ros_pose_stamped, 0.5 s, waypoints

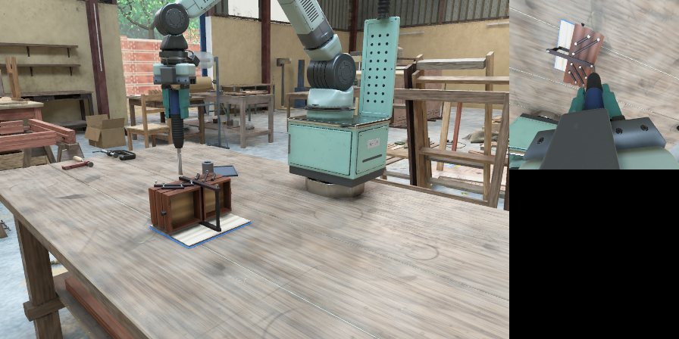R 498 -156 284, 0 0 -100, 52 -85 0, 31. Camera 1030 668 389, -68 -69 -26, -71 70 -1
pose: {position: {x: 0.4983, y: -0.1560, z: 0.2842}, orientation: {x: -0.963, y: -0.270, z: -0.002, w: 0.001}}
gripper: {position: 0.0311}

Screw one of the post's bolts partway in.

pose: {position: {x: 0.4977, y: -0.1577, z: 0.2932}, orientation: {x: -0.963, y: -0.270, z: -0.002, w: 0.001}}
gripper: {position: 0.0004}
